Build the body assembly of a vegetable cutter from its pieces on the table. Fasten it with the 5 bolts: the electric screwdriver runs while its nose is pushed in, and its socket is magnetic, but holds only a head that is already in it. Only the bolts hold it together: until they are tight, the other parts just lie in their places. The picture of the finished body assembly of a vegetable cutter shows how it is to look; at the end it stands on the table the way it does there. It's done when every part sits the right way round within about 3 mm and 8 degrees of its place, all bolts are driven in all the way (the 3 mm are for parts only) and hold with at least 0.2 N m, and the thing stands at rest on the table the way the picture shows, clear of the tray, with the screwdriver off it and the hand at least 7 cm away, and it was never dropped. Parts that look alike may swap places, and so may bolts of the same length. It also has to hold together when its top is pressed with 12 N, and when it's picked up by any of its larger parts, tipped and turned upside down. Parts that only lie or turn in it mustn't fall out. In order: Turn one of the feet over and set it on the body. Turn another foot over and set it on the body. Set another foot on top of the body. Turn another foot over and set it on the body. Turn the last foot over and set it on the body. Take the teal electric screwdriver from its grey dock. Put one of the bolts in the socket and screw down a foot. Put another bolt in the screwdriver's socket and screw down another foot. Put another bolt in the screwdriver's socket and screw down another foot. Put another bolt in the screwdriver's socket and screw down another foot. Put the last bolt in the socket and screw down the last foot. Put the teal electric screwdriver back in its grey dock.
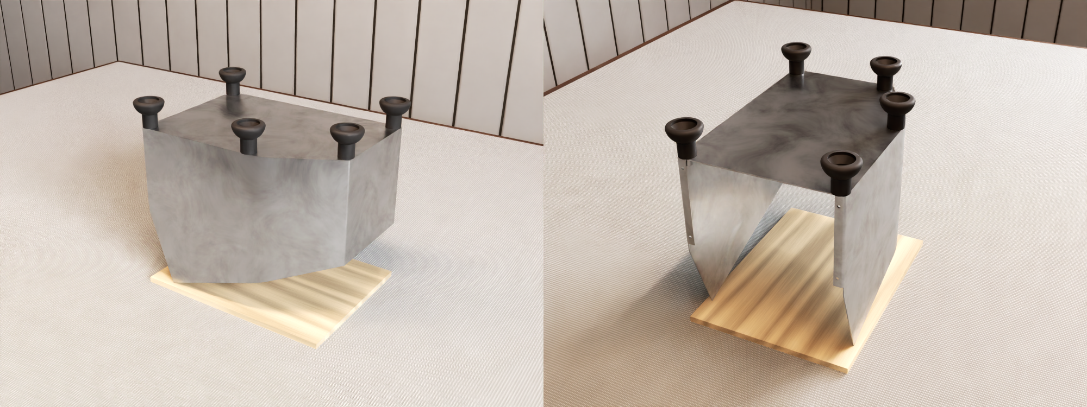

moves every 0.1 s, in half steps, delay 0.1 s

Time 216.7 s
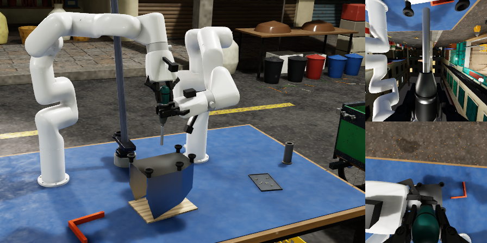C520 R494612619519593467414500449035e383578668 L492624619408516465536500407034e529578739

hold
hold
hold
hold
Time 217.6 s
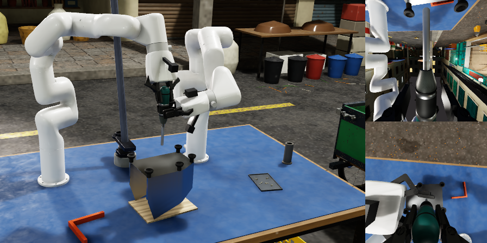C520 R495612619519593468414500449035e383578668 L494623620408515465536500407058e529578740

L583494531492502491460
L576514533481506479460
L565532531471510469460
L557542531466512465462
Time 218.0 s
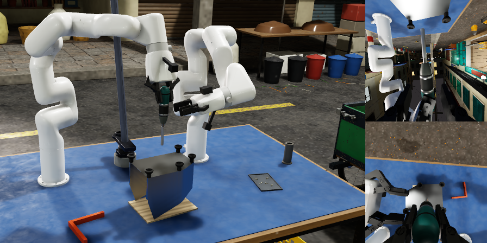C520 R495612619519593468414500449035e383578668 L511625627409523465533485407044e529578743

L553544530466514465500
L553544530468516464500
L554542528468518464500
L556538527468518464500
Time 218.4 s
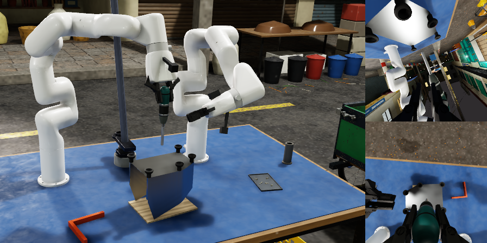C520 R495612619519593468414500449035e383578668 L520633633413535467518460410015e529578743

L553540527471518466500
L553540530470520463500
L551540529472522465500
L551540526472524465500
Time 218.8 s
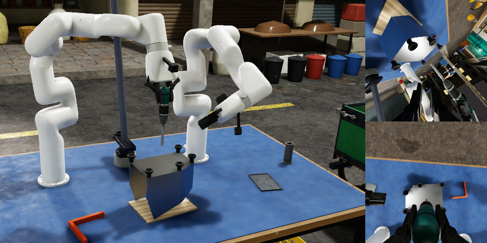C520 R495612619519593468414500449035e383578668 L531641638419549469494439421015e529578744

L551542526474526466500
L553542527474528466500
L551542526475528467500
L554542525475528467500
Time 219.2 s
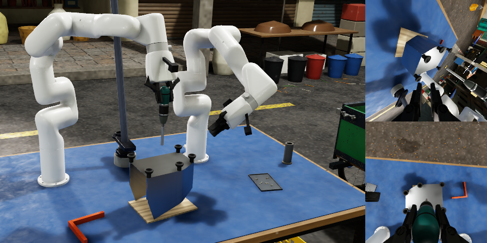C520 R495612619519593468414500449035e383578668 L542650644427562472465430438015e529578744

L556542527477530468500
L556540527479532468500
L557540525479534468500
L557540525479534468500
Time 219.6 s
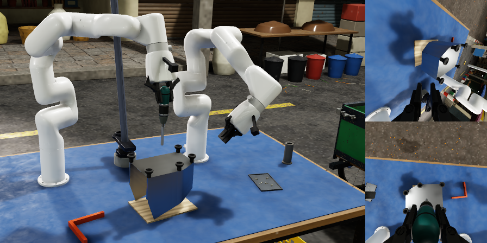C520 R495612619519593467414500449035e383578668 L555659650437574476435433464015e530578743

L554542525481534469500
L551540526484536469500
L553538527485536470500
L554538528485538470500
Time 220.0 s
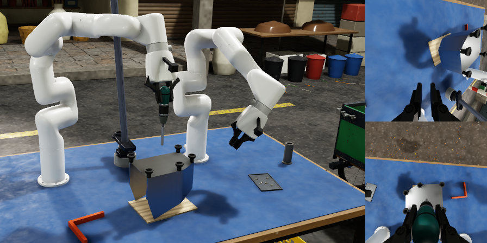C520 R495612619519593468414500449035e383578668 L565667655447583480418445488015e531578742

L556540530487540472500
L551540526487540472500
L553542527490540471500
L553542527491540472500
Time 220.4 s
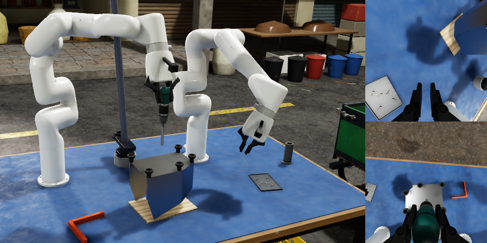C520 R495612619519593467414500449035e383578668 L576675660460590485409462517015e532578741

L556542527493542474500
L556542527493542474500
L556542527496544473500
L554542528497544475500
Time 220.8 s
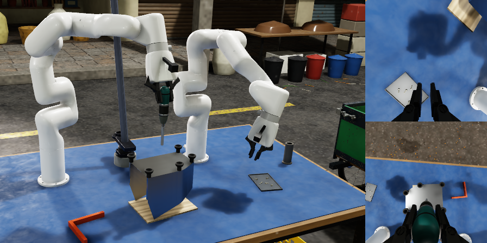C520 R495612619519593467414500449035e383578668 L587683666473596490413480546015e534578738

L554540528499544476500
L550540530499544476500
L550540530502544476500
L550538527503544477500
